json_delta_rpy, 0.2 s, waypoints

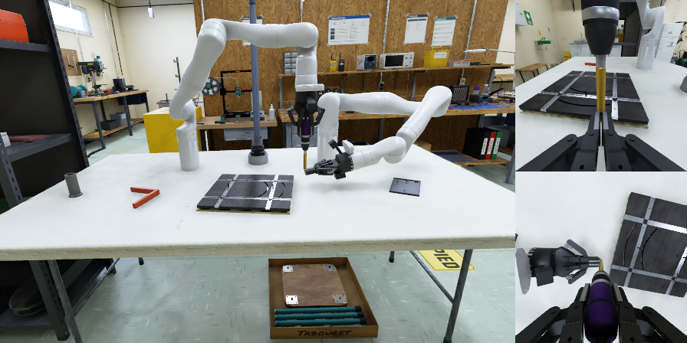R 356 185 227, 0 0 -100, 6 -100 0, 31. L 356 209 72, 0 -97 -22, -100 0 0, 2. Camera 1373 41 430, -94 -3 -33, -2 100 -4

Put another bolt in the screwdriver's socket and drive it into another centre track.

{"right": {"position": {"x": 0.0, "y": 0.1, "z": -0.5}, "rotation": {"roll": 0.0, "pitch": -0.1, "yaw": 0.0}, "grip": 0.25}, "left": {"position": {"x": -0.3, "y": -0.2, "z": 0.9}, "rotation": {"roll": -0.1, "pitch": 0.0, "yaw": 0.0}, "grip": 0.00}}
